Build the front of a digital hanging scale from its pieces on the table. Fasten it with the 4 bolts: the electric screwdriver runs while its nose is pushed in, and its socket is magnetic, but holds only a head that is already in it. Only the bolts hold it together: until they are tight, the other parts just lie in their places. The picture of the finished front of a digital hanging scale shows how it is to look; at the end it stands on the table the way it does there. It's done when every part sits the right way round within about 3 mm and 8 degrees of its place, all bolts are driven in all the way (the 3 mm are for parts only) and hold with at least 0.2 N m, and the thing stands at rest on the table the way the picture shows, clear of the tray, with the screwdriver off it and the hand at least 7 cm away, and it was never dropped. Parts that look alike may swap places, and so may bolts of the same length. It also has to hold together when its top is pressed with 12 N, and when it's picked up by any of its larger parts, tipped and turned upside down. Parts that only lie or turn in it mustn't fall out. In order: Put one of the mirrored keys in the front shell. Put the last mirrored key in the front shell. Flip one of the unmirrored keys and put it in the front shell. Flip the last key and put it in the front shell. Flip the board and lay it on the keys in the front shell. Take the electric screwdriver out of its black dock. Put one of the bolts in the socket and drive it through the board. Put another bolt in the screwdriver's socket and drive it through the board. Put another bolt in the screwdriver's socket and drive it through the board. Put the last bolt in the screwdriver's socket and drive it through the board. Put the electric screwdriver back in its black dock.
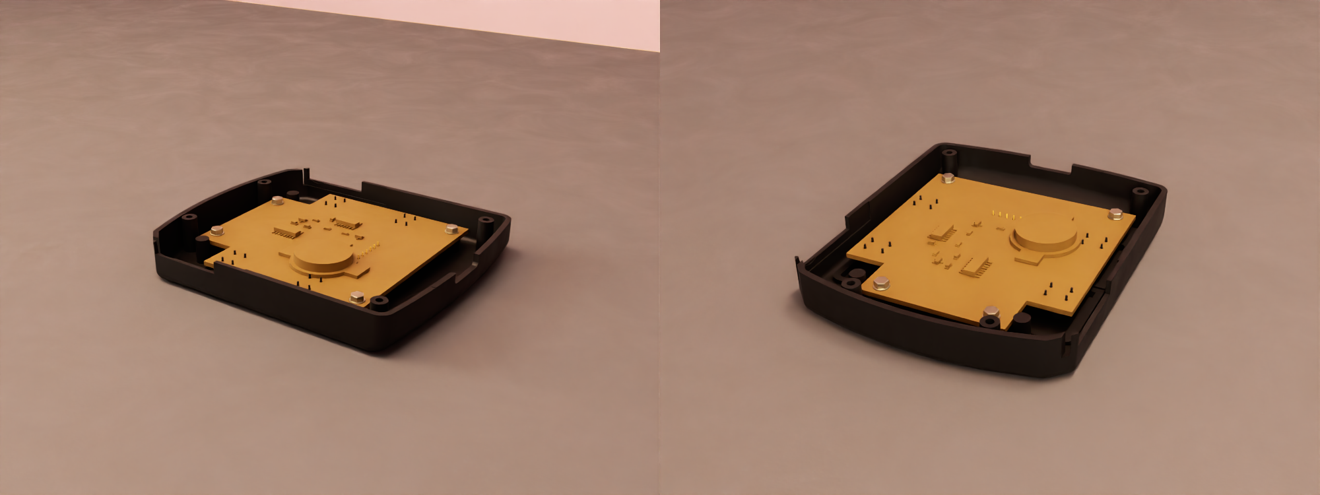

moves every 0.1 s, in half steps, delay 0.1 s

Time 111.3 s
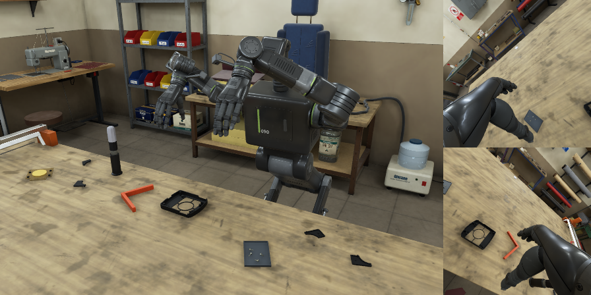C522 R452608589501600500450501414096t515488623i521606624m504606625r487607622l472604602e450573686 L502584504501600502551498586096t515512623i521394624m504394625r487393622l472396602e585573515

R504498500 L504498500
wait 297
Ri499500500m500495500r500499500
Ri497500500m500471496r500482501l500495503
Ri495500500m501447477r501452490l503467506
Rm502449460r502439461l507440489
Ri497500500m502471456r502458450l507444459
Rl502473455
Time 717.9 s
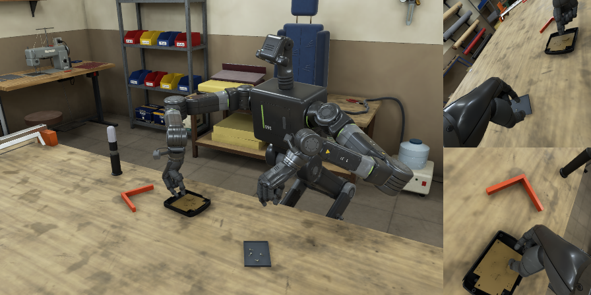C522 R456669557540587470430550551013t515527624i515566625m507544574r490540566l478539560e449611636 L534645497502600501597498523010t515471625i515435625m507456574r490460566l479461560e629630505

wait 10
R498496504
R498492504
R496486506
R498476504500500502500
R508472503504500506500
R524470498509500513500
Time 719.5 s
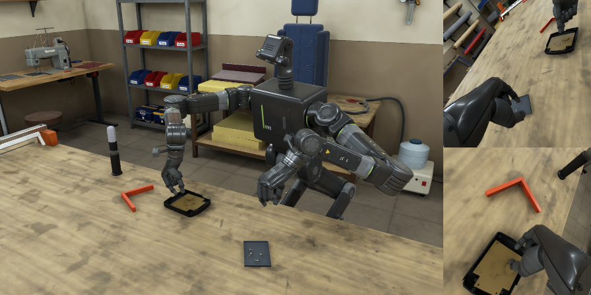C522 R456667558540587470430550551013t515527624i515566625m507544574r490540566l478539560e449610636 L534645497502600501597498523010t515471625i515435625m507456574r490460566l479461560e629630505

R541478493515500521500
R555486488522500530500e533470428
R555494488524500532500
R545492489518500525500e537470434
R526494496511500517500
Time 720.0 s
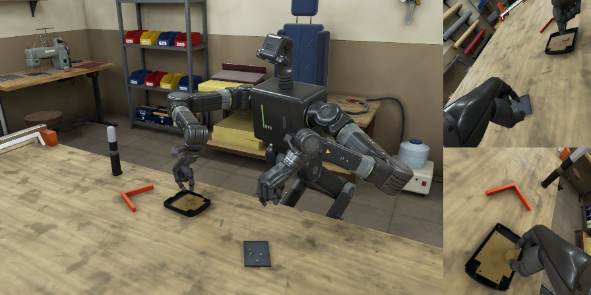C522 R466663555521597484422526557013t515527624i515566625m507544574r490540566l478539560e454604624 L534645497502600501597498523010t515471625i515435625m507456574r490460566l479461560e629630505

hold
hold
hold
hold
hold
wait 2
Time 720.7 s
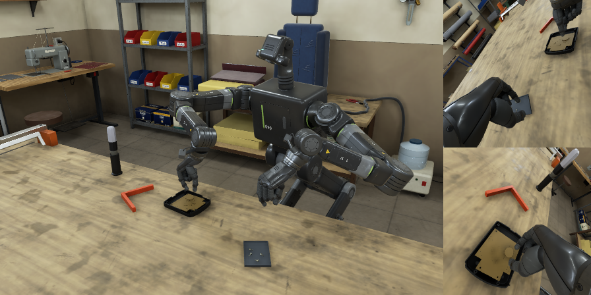C522 R468663555516598487421521558013t515527624i515566625m507544574r490540566l478539560e457601619 L534645497502600501597498523010t515471625i515435625m507456574r490460566l479461560e629630505

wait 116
R500500500502500502500t500494500i500506500
R502500496504500504500t500488500i500512500
R503502490507500509500t500484500i500516500
R505504486511500515500t500483500i500517500e531490458
R507506480515500521500t500486500i500514500
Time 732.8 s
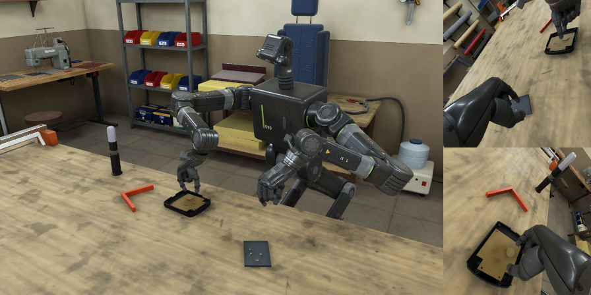C522 R468663554512599490420516558033t515514624i515581625m507544574r490540566l478539560e458601617 L534645498502600501597498523010t515471625i515435625m507456574r490460566l479461560e629630505

R510506477516500525500i500508500
R510508475516500523500
R506510476514498523500
R503512482511498519500
R503514488507500515500e528526472
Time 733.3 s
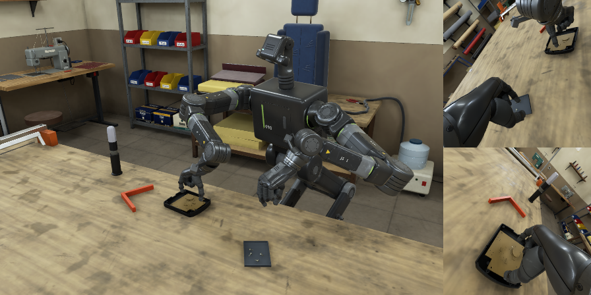C522 R469666548494600504419493558050t515502624i515591625m507544574r490540566l478539560e469601604 L534645497502600501597498523010t515471625i515435625m507456574r490460566l479461560e629630505

R500514494503500508500
R500518498e507532492
R498514502
R502512504500500500500e502526500
R500506504
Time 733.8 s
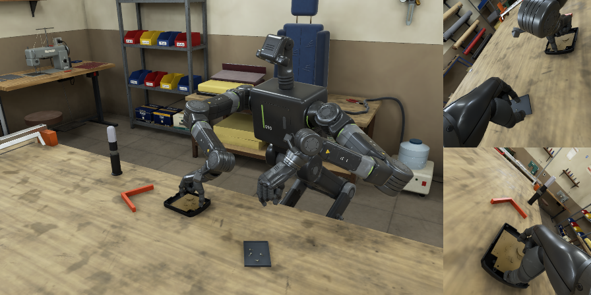C522 R469670546489599506420487558050t515502624i515591625m507544574r490540566l478539560e473607600 L533645498501600501597498523010t515471625i515435625m507456574r490460566l479461560e628630505

R502502502
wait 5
Rt500499500
hold
hold
Re507484492
Re511466489
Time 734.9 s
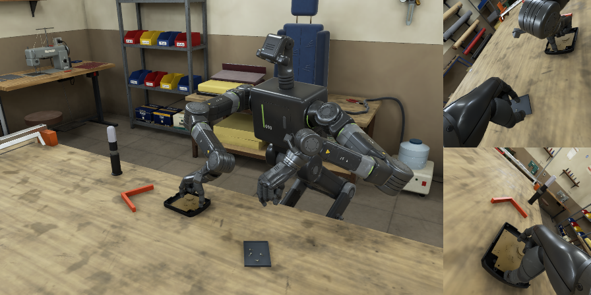C522 R469671546489599506420487558050t515503624i515591625m507544574r490540566l478539560e473609600 L534645497502600501597498523010t515471625i515435625m507456574r490460566l479461560e629630505

Re517452485
Re521452485
Re523458488
hold
hold
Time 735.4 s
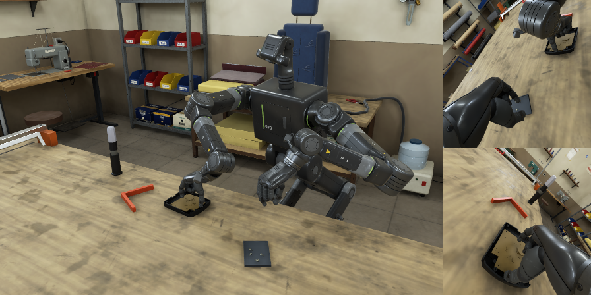C522 R469671546489599506420487558050t515503624i515591625m507544574r490540566l478539560e476599598 L534645497502600501597498523010t515471625i515435625m507456574r490460566l479461560e629630505

Rt500499500
hold
hold
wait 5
Re513484491
Re525466486
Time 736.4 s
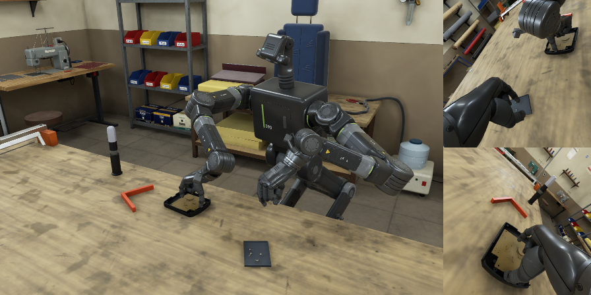C522 R469671546489599506420487558050t515502624i515591625m507544574r490540566l478539560e477598598 L534645497502600501597498523010t515471625i515435625m507456574r490460566l479461560e629630505

Re535456482
Rt500498499e539458483
Re543460481
Re537470484
hold
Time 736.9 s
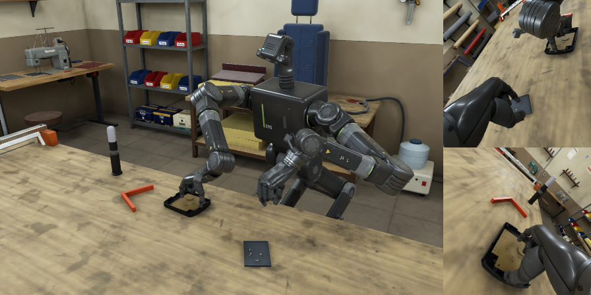C522 R469671546489599506419487558050t515503624i515591625m507544574r490540566l478539560e484588595 L534645497502600501597498523010t515471625i515435625m507456574r490460566l479461560e629630505

Rt499498500
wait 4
Rt499498500
hold
hold
hold
R500500502
hold
R500502502t500498500
hold
R502502504
R500502504t501498500
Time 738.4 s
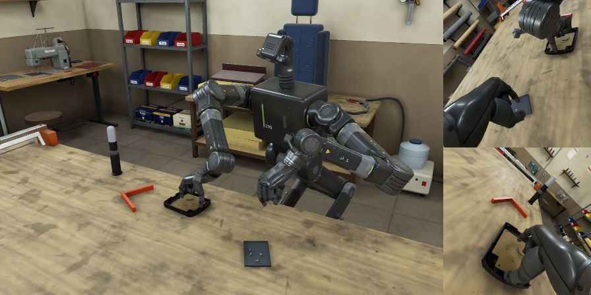C522 R469671546489599506420487558050t515503624i515591625m507544574r490540566l478539560e486587594 L534645498502600501597498523010t515471625i515435625m507456574r490460566l479461560e629630505

R500502504
R498502504
Rt501497500
R498500506
R498500506
